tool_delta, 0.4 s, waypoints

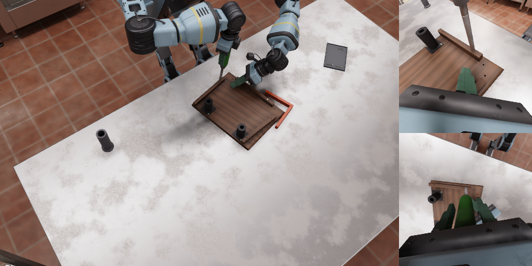R 104 1008 894, -6 100 3, 41 0 91, 50. L 156 1169 882, -78 60 -14, 11 36 93, 0. Base. Camera 1961, 1 88 48, 100 -1 0

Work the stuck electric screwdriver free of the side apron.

R498499501500500500473 L490507505498498499501 B500500500
